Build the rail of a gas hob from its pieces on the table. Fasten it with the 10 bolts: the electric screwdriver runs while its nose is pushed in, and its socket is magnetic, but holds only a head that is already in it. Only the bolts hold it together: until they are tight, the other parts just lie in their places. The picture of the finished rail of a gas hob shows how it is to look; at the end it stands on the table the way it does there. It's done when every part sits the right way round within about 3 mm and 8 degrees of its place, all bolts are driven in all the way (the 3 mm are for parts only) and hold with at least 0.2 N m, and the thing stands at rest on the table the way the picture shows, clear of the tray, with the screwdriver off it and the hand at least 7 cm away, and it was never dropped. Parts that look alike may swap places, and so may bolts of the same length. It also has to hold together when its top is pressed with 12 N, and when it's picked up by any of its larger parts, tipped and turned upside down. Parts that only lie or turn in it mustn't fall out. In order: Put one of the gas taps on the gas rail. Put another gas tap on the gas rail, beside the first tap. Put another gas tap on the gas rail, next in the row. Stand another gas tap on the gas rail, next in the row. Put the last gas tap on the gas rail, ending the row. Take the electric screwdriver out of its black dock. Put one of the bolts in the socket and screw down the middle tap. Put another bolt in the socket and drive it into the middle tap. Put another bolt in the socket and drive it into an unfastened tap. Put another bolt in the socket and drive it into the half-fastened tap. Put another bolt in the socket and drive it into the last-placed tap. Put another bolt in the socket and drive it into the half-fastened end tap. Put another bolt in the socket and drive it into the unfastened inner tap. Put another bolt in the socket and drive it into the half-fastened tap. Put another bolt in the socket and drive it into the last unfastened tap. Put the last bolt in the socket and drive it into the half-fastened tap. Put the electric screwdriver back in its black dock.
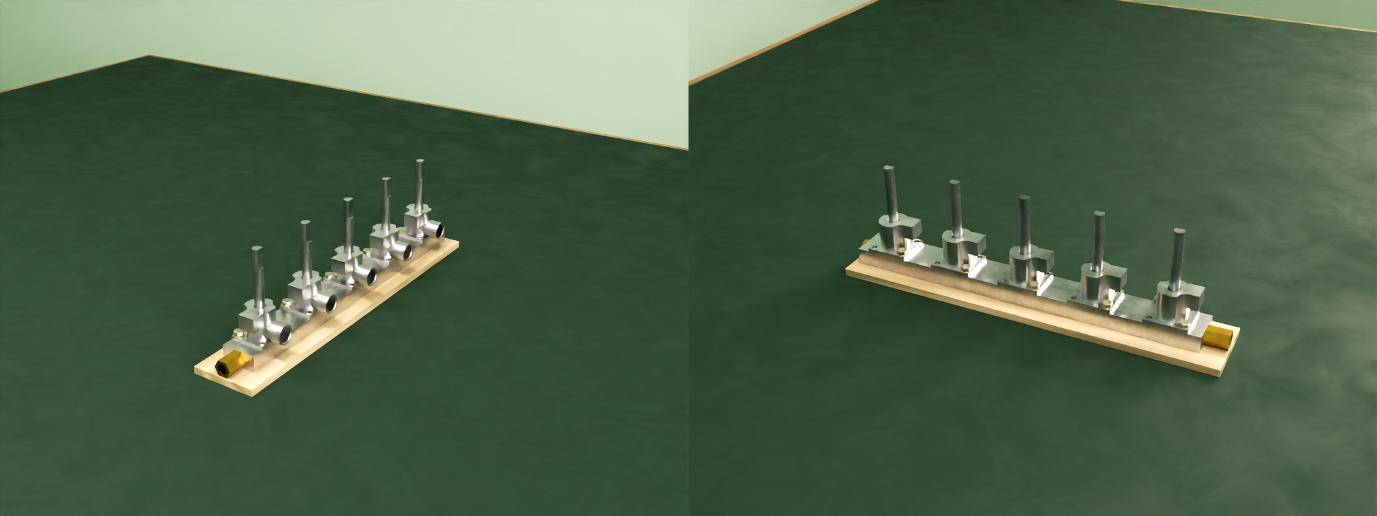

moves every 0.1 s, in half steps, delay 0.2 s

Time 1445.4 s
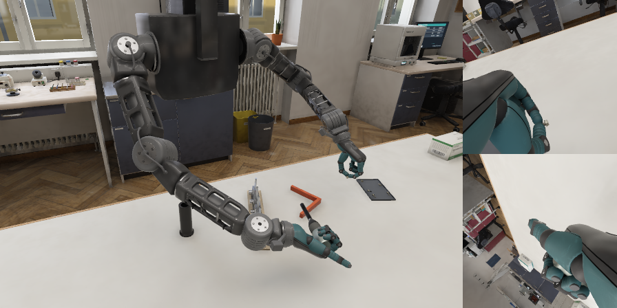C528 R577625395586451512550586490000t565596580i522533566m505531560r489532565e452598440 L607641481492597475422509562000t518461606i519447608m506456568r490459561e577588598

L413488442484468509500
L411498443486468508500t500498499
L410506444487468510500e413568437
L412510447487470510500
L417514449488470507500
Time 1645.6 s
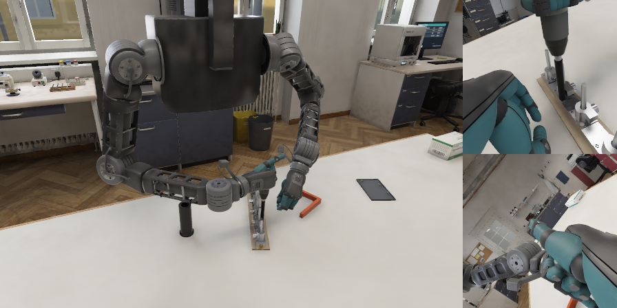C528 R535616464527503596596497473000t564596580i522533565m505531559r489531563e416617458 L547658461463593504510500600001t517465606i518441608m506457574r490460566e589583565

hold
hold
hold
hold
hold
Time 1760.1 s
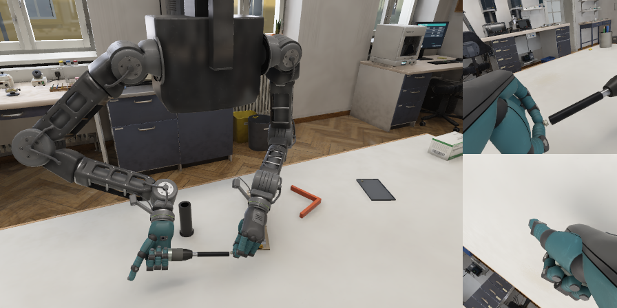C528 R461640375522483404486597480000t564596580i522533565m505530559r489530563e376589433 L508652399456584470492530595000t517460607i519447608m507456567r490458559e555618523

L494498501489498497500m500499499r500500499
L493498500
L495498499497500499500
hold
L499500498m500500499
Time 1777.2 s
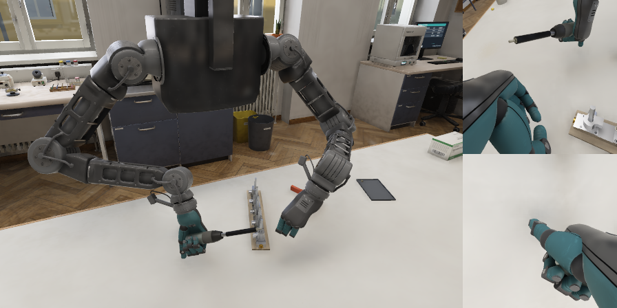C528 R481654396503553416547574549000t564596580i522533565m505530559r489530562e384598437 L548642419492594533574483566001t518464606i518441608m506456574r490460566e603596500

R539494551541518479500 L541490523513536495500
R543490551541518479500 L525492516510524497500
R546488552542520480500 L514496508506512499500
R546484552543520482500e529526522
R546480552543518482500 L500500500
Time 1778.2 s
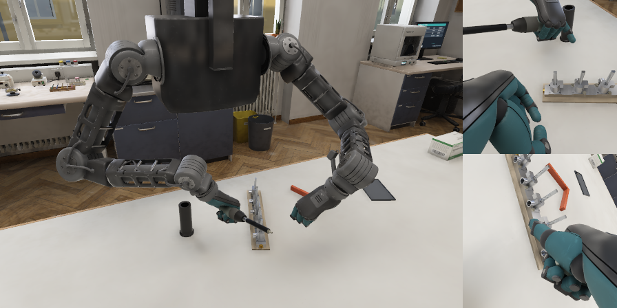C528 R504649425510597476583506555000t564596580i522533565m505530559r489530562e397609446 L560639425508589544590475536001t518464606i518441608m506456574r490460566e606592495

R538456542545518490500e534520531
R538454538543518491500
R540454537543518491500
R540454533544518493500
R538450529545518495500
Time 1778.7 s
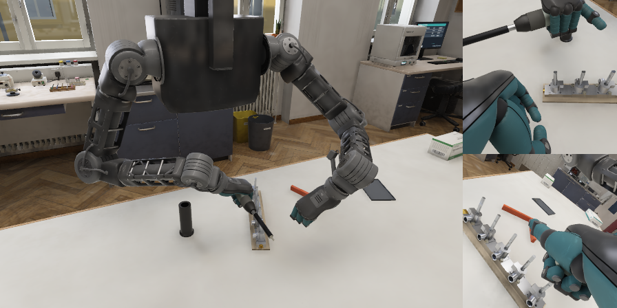C528 R516638438518597514591478536000t564596580i522533565m505530559r489530562e406614453 L560639425508589544590475536001t518464606i518441608m506456574r490460566e606592495

R534448527546516496500
R532446523545514497500
R532446519545514497500e539510528
R531446517546516499500
R530448515547514501500e519504505
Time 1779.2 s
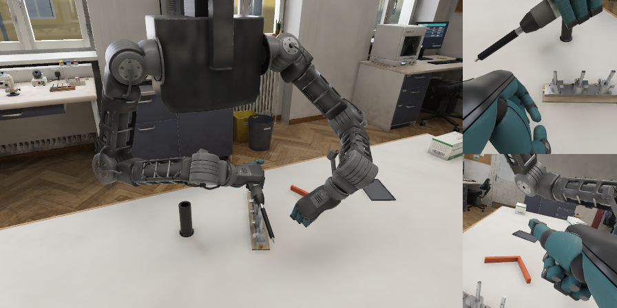C528 R525623447527582551593464509000t564596580i522533565m505530559r489530562e416617460 L560639425508589544590475536001t518464606i518441608m506456574r490460566e606592495

R528450509545512502500e504502475
R527452503545512502500e503502473
R527452498546512504500e507502480
R528456496546512504500e509500483
R527460494547512505500
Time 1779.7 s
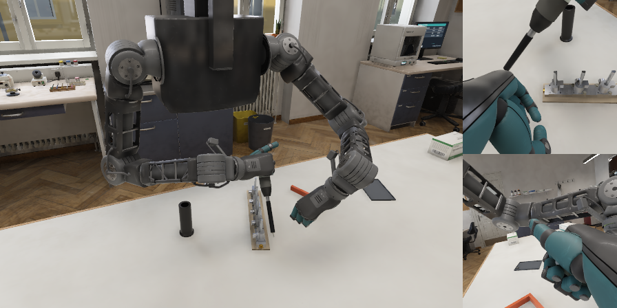C528 R534607450535550579593469479000t564596580i522533565m505530559r489530562e420618457 L560639425508589544590475536001t518464606i518441608m506456574r490460566e606592495

R525462495547510505500e509502492
R524466493545510506500e504500486
R521474488543508507500e497498479
R513490490538506506500
R503510494528506505500e491500508
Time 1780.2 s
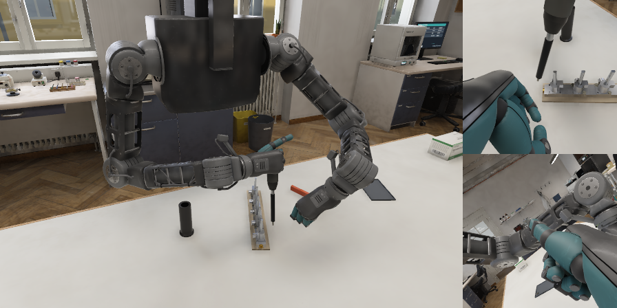C528 R541597449541514590591488461000t564596580i522533565m505530559r489530562e422618454 L560639425508589544590475536001t518464606i518441608m506456574r490460566e606592495

R496530498516504504500
R490544499
R490542499
R494526501
R498512504
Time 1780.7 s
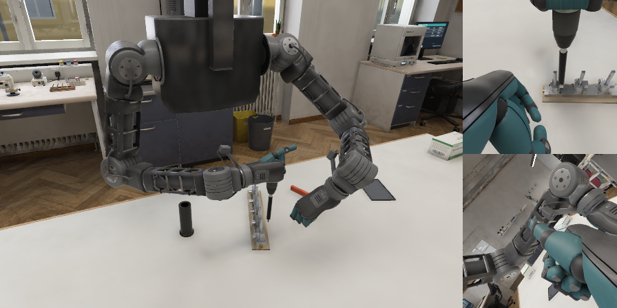C528 R540604448543502590590496457000t564596580i522533565m505530559r489530562e419618456 L560639425507589544590475536001t518464606i518441608m506456574r490460566e606592495

hold
R500500500
hold
hold
hold
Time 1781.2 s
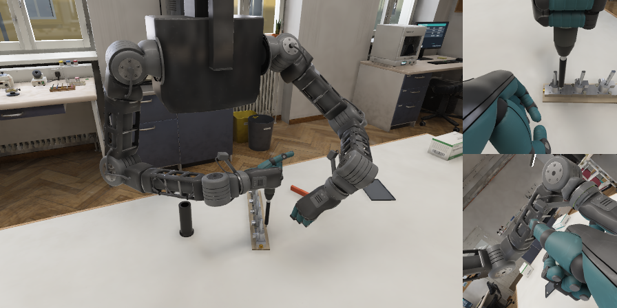C528 R540605448543503590590496457000t564596580i522533565m505530559r489530562e419618457 L560639425508589544590475536001t518464606i518441608m506456574r490460566e606592495

hold
hold
hold
hold
hold
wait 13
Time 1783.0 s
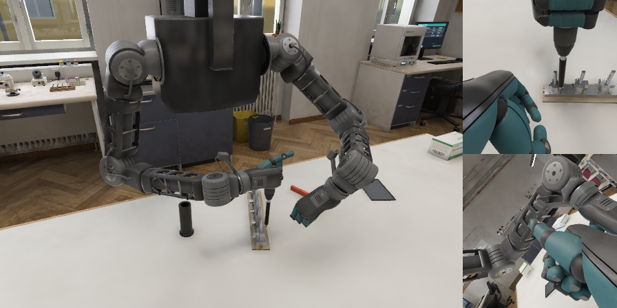C528 R540605448543503590590496457000t564596580i522533565m505530559r489530562e419618457 L560639425507589544590475536001t518464606i518441608m506456574r490460566e606592495

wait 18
R500500500
R496504500500500500500
R491506501502500499500
R490508499
R492508498501502497500
R495510496
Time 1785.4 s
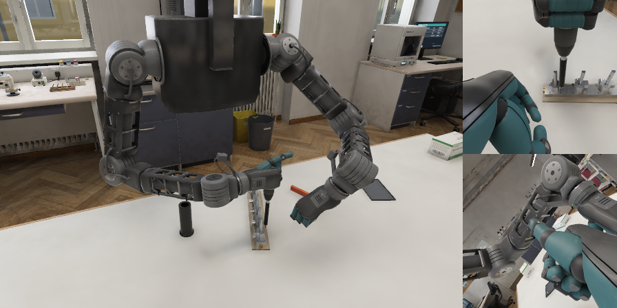C528 R539607448543501590590496457000t564596580i522533565m505530559r489530562e417618458 L560639425507589544590475536001t518464606i518441608m506456574r490460566e606592495

R497512495502500499500
R497510495
R498510497
R498512501499500498500
R498510501
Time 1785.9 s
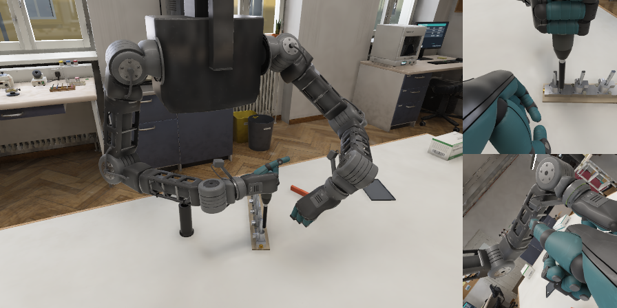C528 R538610447543499590590495457000t564596580i522533565m505530559r489530562e417618459 L560639425507589544590475536001t518464606i518441608m506456574r490460566e606592495

R497508499
R498506497
R497504495
R497504495
R498504497
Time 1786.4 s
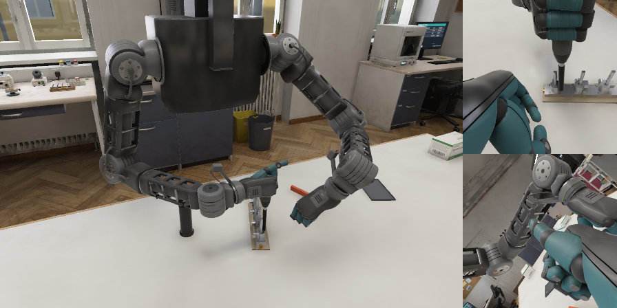C528 R537612447543499590590495457000t564596580i522533565m505530559r489530562e417618460 L560639425507589544590475536001t518464606i518441608m506456574r490460566e606592495

R499504498
R500506500
hold
R500502500
hold
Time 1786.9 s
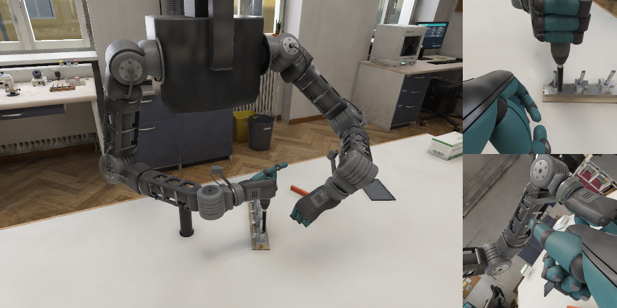C528 R537613447543498590590495457000t564596580i522533565m505530559r489530562e417618460 L560639425508589544590475536001t518464606i518441608m506456574r490460566e606592495

hold
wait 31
R503500501498500504500
R506504503
R507506505495500503500
R508508507493500504500
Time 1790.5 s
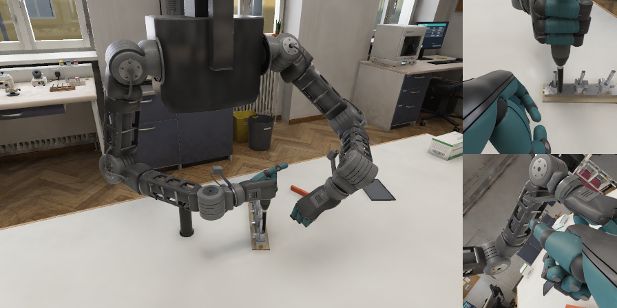C528 R538614447543500590590495457000t564596580i522533565m505530559r489530562e417618460 L560639425508589544590475536001t518464606i518441608m506456574r490460566e606592495

R506506506
R504508502
R500510500
R497510499
R497510499
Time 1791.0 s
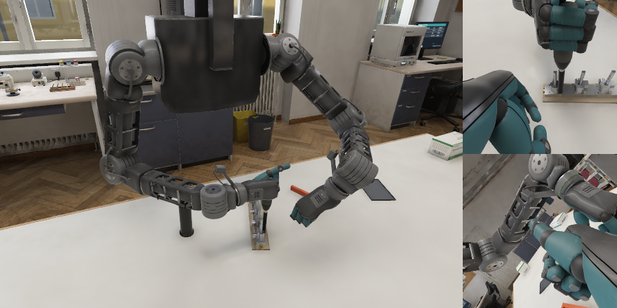C528 R539616448543503590590496457000t564596580i522533565m505530559r489530562e418618459 L560639425508589544590475536001t518464606i518441608m506456574r490460566e606592495

hold
R497508499
R497508499
hold
R497508499
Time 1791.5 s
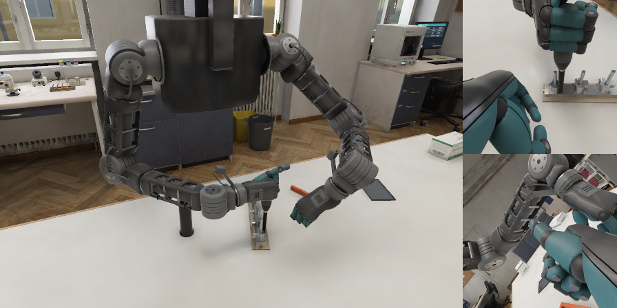C528 R538616448543503590590496457000t564596580i522533565m505530559r489530563e417618459 L560639425508589544590475536001t518464606i518441608m506456574r490460566e606592495

hold
R497508499
hold
R497510499
hold
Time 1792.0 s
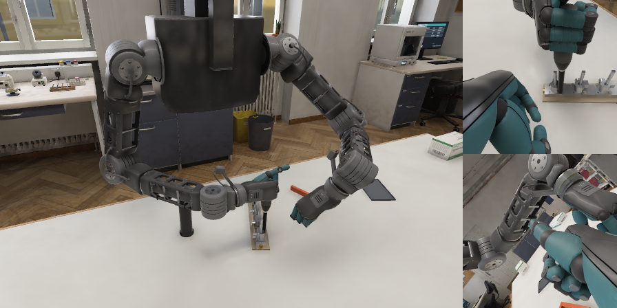C528 R538616448543503590590495457000t564596580i522533565m505530559r489530562e417618460 L560639425508589544590475536001t518464606i518441608m506456574r490460566e606592495

hold
R499508498
hold
R499508498
R499510498
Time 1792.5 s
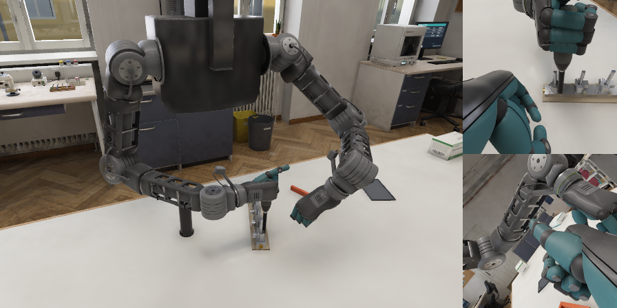C528 R538617448543503590590495457000t564596580i522533565m505530559r489530563e417618460 L560639425508589544590475536001t518464606i518441608m506456574r490460566e606592495

hold
hold
hold
R498508501
hold
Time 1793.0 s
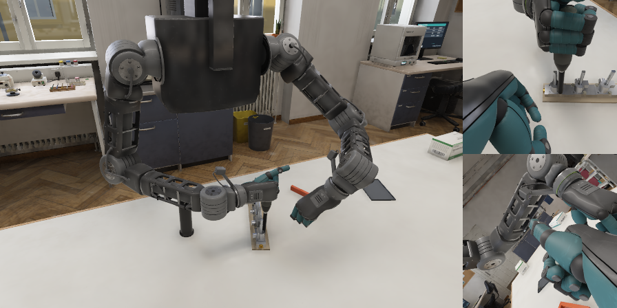C528 R538617448543503590590496457000t564596580i522533565m505530559r489530563e418618460 L560639425508589544590475536001t518464606i518441608m506456574r490460566e606592495

hold
hold
hold
hold
R497508499
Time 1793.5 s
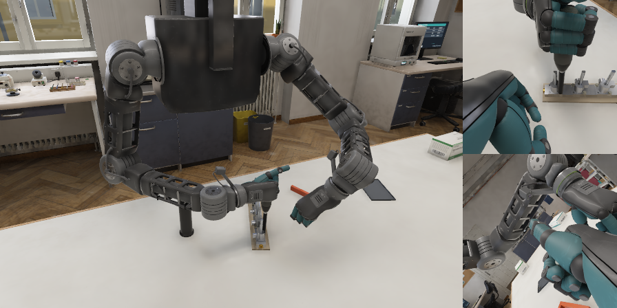C528 R538617448543504590590495457000t564596580i522533565m505530559r489530562e418618460 L560639425508589544590475536001t518464606i518441608m506456574r490460566e606592495

hold
hold
Rr500503494
hold
hold
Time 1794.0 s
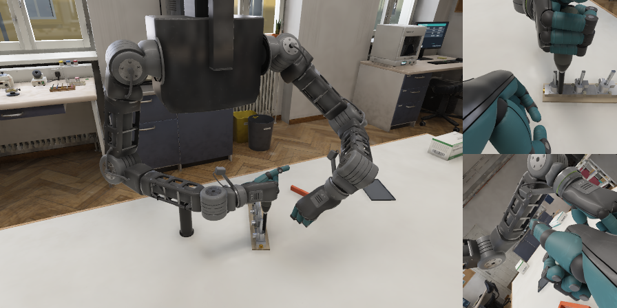C528 R538617448543504590590495457000t564596580i522533565m505530559r489530562e418618460 L560639425508589544590475536001t518464606i518441608m506456574r490460566e606592495

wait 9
R497504499
R497502499
R497498499501498502500
R497494499501496502500
R497492499503496501500
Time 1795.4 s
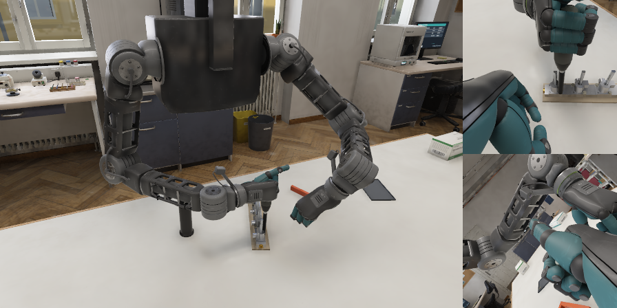C528 R538617448543503590590495457000t564596580i522533565m505530559r489530562e417618459 L560639425508589544590475536001t518464606i518441608m506456574r490460566e606592495

R497490499502496499500
hold
R498496501
hold
hold
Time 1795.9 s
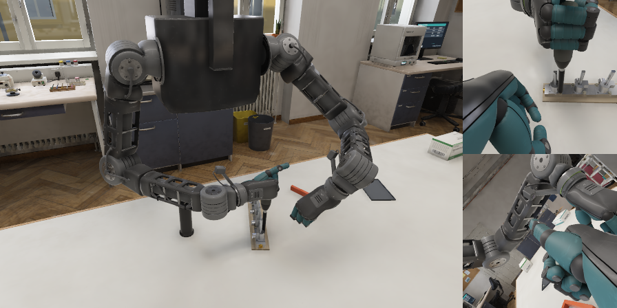C528 R538615448540502591591496460000t564596580i522533565m505530559r489530562e418618458 L560639425508589544590475536001t518464606i518441608m506456574r490460566e606592495

L500500500
hold
hold
hold
hold
R500500500
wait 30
R500496500 L506498503499498503500
R500490500 L519494510497496511500
R502478499 L542496520495490519500
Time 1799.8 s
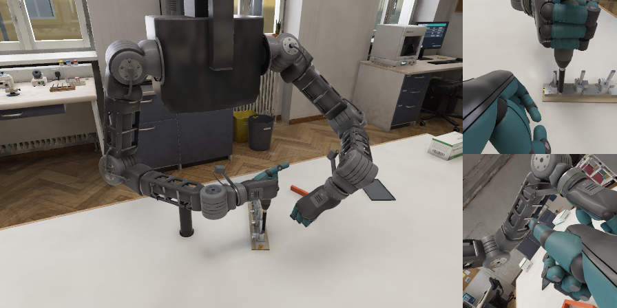C528 R537615449540502591591496460000t564596580i522533565m505530559r489530562e418618458 L561638425507589544590475536001t518464606i518441608m506456574r490460566e607592495

R506462499499504503500 L566504534493482527500
R512448500 L580516546489478529500
R519434501497504499500 L586526557487478526500
R520438498493506500500 L589536562488478519500
R518456494482506501500 L591542565488478511500
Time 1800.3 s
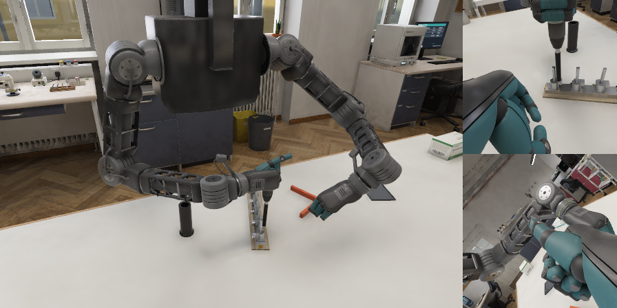C528 R541602448543503590590495457000t564596580i522533565m505530559r489530562e418618456 L579642437478591534585501553001t518464606i518441608m506456574r490460566e612587516

R510484490471508503500 L587542570488480507500
R504508484460510502500 L581538573489482504500
R496528481454510504500e486496487 L576532576491482501500
R491540477450508506500 L573528578492482498500
R488544475450508506500 L571526579491484496500
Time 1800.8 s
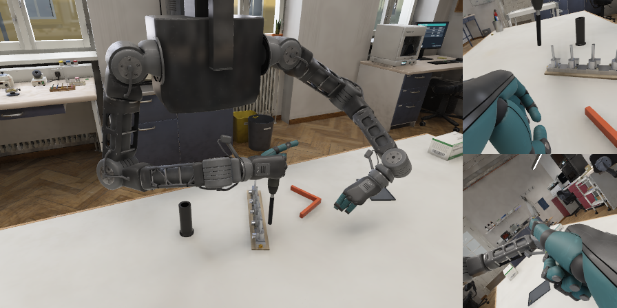C528 R542602445549529582587485454000t564596580i522533565m505530559r489530562e418617451 L599651453468593520575511566001t518464606i518441608m506456574r490460566e615576536

R484546472449506508500 L567526579492484493500
R480548470450506510500 L562526580493486492500
R479548468450504510500 L563522581494486490500
R476550466450502510500 L566518582496486489500e498456533
R473550465450500513500 L565516585495488487500
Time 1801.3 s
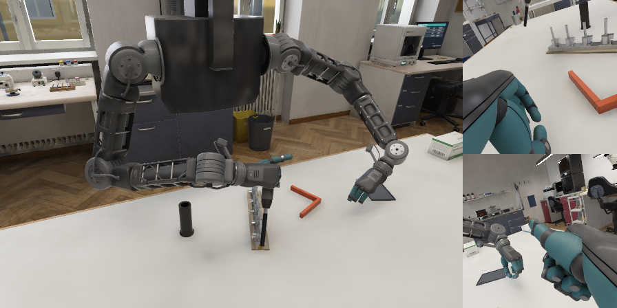C528 R538616436549565558586471459000t564596580i522533565m505530559r489530562e411615447 L617658474472596509565512575001t518464606i518441608m506456574r490460566e615563549

R470546464451498515500 L562514584495490487500
R467542463451496515500 L560514588496490486500e459514549
R465540463452496516500 L561512590497490483500e447532552
R464540465453496518500 L563510589499490482500e445538545
R462540466454494520500 L562512587499492482500
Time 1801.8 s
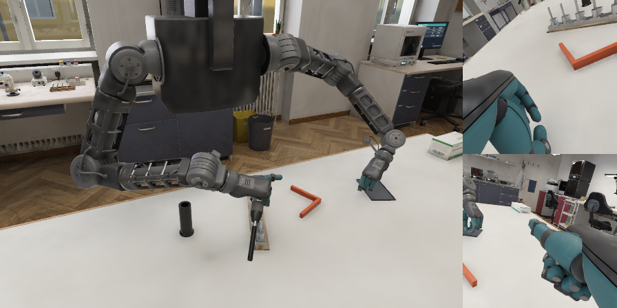C528 R529630425539589524591467475000t564596580i522533565m505530559r489530562e403611442 L635661497484599501558508581001t518464606i518441608m506456574r490460566e607563561

R461536465452492521500 L558514580499494482500
R459530461452490521500 L547514565500496484500
R456528461455490522500 L533512545500496488500
R455526462456490523500 L520506527500498493500
R456524463457488525500
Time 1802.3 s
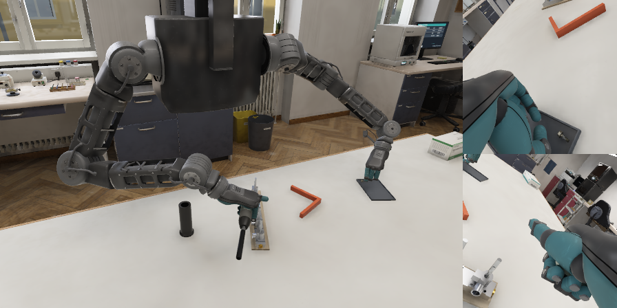C528 R516640413519597482598480496000t564596580i522533565m505530559r489530562e396607439 L650665517499600500554501584001t518464606i518441608m506456574r490460566e600568566

R456522463459488526500
R456520461460488527500
R455516462460486527500
R451512464460484527500
R450508466461484529500 L500500500
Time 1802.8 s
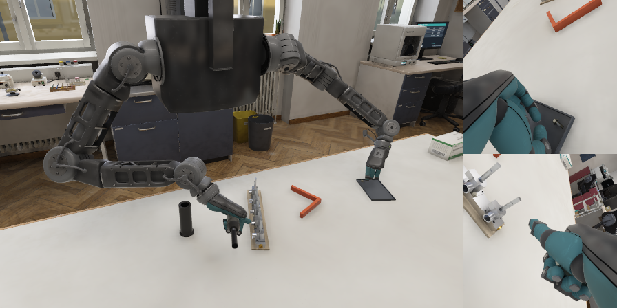C528 R505645402502587451599503510000t564596580i522533565m505530559r489530562e391602435 L650665518500600500554500584001t518464606i518441608m506456574r490460566e599568566

R450508466462486531500
R453508467465484532500
R452506465466484533500
R452502465466484533500
R455502470468484532500
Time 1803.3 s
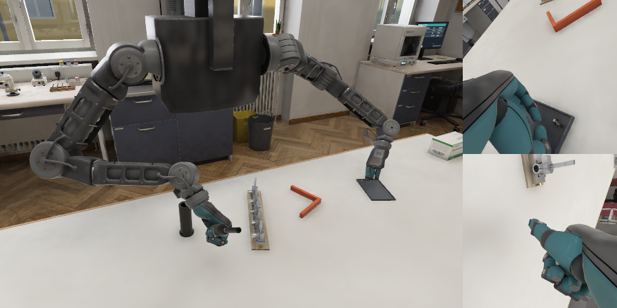C528 R489647391489562422590540519000t564596580i522533565m505530559r489530562e386597431 L650665518500600500554500584001t518464606i518441608m506456574r490460566e599568566

R456500477469482534500
R455496475470482536500
R457494474470484536500
R458494476473484537500
R460492479473482537500
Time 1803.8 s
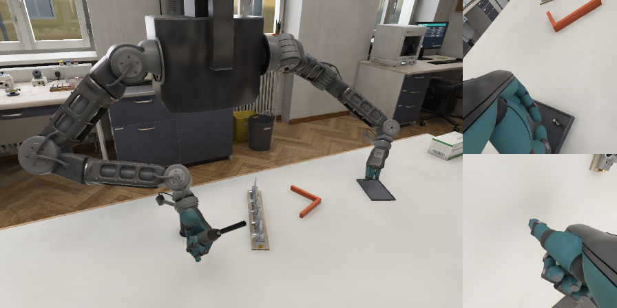C528 R479645384487535407571569516000t564596580i522533565m505530559r489530562e382592428 L650665518500600500554500584001t518464606i518441608m506456574r490460566e599568566

R461492481474482538500
R463492484475484537500
R468492484475484537500
R471492486476484539500
R472490488477484541500
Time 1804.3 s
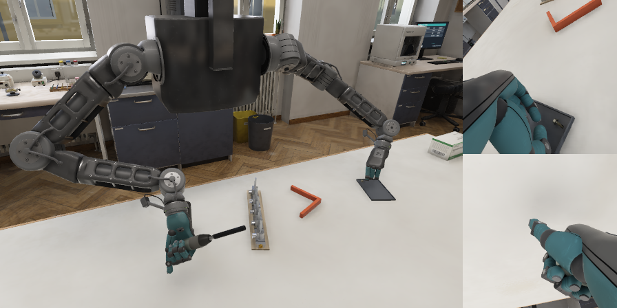C528 R468642378497505400536593504000t564596580i522533565m505530559r489530562e380588426 L650665518500600500554500584001t518464606i518441608m506456574r490460566e599568566

R472490488479484540500
R473494490479484540500
R476498491479486540500
R482500492481486539500
R484500493484488532500
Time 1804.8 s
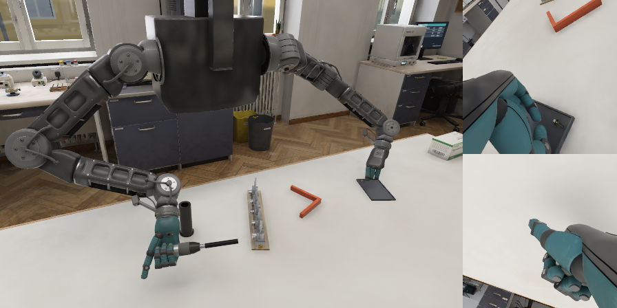C528 R462640376513487402498599486000t564596580i522533565m505530559r489530562e378586425 L650665518500600500554500584001t518464606i518441608m506456574r490460566e599568566

R488500495491492521500
R492500498497496511500
hold
hold
hold
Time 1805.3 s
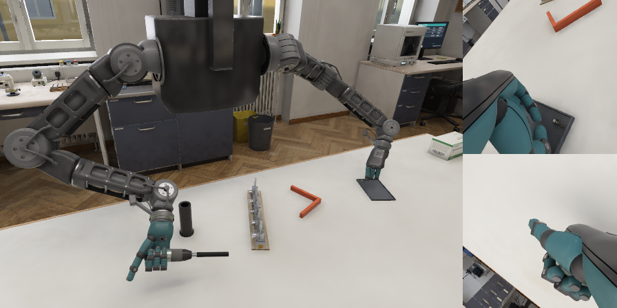C528 R460640375521483404485597479000t564596580i522533565m505530559r489530562e378585425 L650665518500600500554500584001t518464606i518441608m506456574r490460566e599568566

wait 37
L497500499t500508500i499492500
L491500496497500502500t499518502i498480500
L481498495491500505500t498519504i497480503
L470494492488500507500t498513502
L465496492486500508500t498507501
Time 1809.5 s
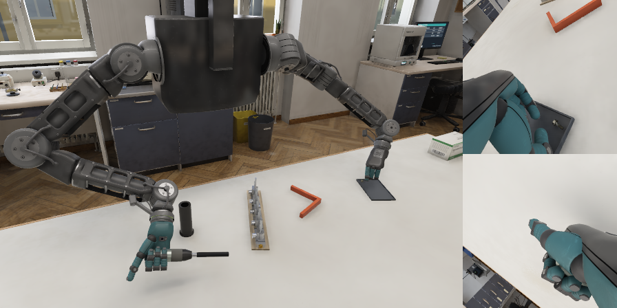C528 R460640375521483404485597480000t564596580i522533565m505530559r489530562e378585425 L649665517499600498554502584019t517476608i517428608m506456574r490460566e598569567

L470500492486500508500i500499500
L476506495489500509500
L487514498t500501500
L496518498
L499514494
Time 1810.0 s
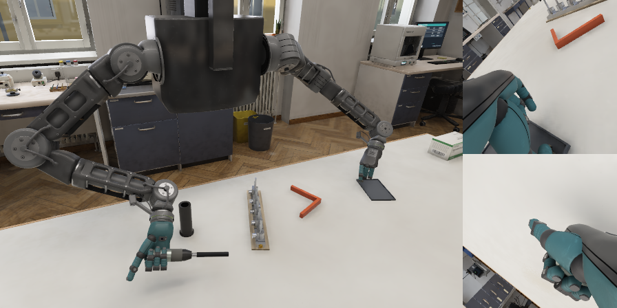C528 R460640375521483404485597480000t564596580i522533565m505530559r489530562e378585425 L641665515492599487553515583034t515486609i515420610m506456574r490460566e594573568

L498508489
L499502487
L500498484
L500496484
L502492487t501492497i501508497
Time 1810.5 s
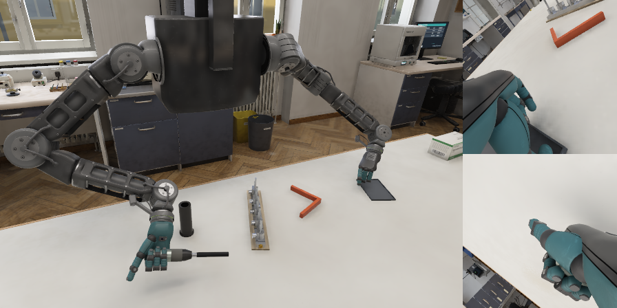C528 R460640375521483404485597480000t564596580i522533565m505530559r489530562e378585425 L641667512492599487553515583034t515487609i515420610m506456574r490460566e595574567

L509484495503500498500t502488497i502512497
L519480505509500495500t502489498e512474505
L537486511513500490500t501490499i501512500
L545496513516500488500i501511500
L535504512514500492500i500505500
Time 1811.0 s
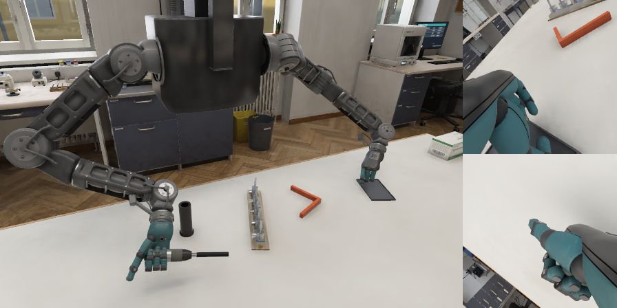C528 R460640375521483404485597480000t564596580i522533565m505530559r489530562e378585425 L645664512495600493554508584015t517474607i517433608m506456574r490460566e597570567

L518506508509500495500t500495500i500504500
L506504503i500501500
L503502501t500504499i501503499m500500499r500500499
Lt500504499i500503499m500500498r500499498
Lm500500498
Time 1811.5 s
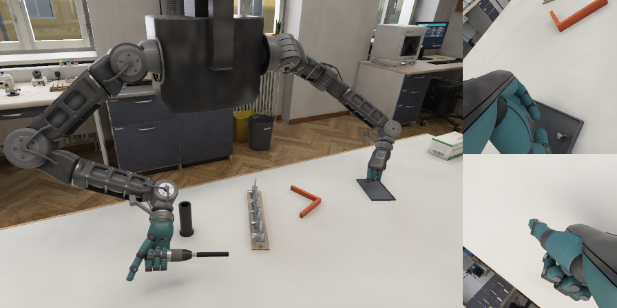C528 R460640375521483404485597480000t564596580i522533565m505530559r489530562e378585425 L650665514500600500554500584004t517467607i518440608m506456574r490460566e600569565

Li500501500m500500498
Lr500500499
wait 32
L509500499500498500500
L525500499500494500500
L546498499500488500500
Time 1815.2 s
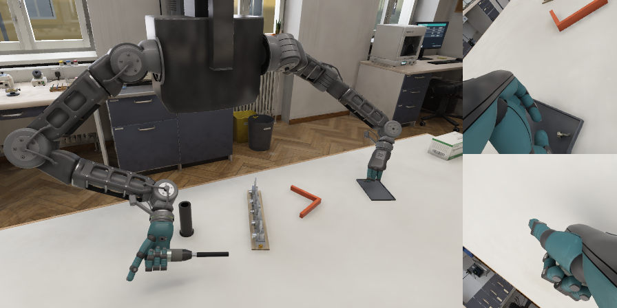C528 R460640375521483404485597480000t564596580i522533565m505530559r489530562e378585425 L651665514500600500554500584007t517471606i519442607m506456571r490459563e600569565

L561498497500484500500e528506465
L559498498502486499500
L547498501502490499500
L526500501500494500500
hold
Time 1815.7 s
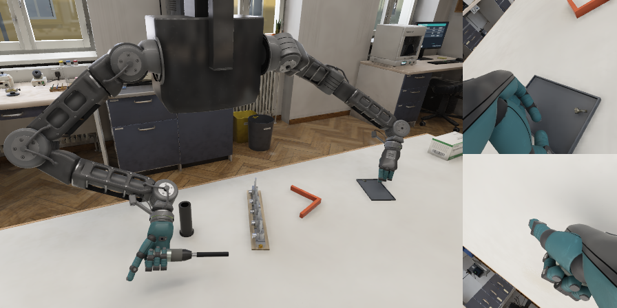C528 R460640375521483404485597480000t564596580i522533565m505530559r489530562e378585425 L664664514500600500544500590007t517471606i519442607m506456571r490459563e606571557

hold
L500500500
hold
L500500500
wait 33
L500490500
L501474502
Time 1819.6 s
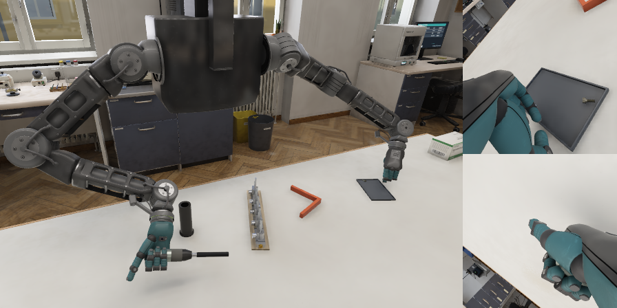C528 R460640375521483404485597480000t564596580i522533565m505530559r489530562e378585425 L666664514500600500542500591007t517471606i519442607m506456571r490459563e607572556

L501472502
L500484500
hold
hold
L500500500
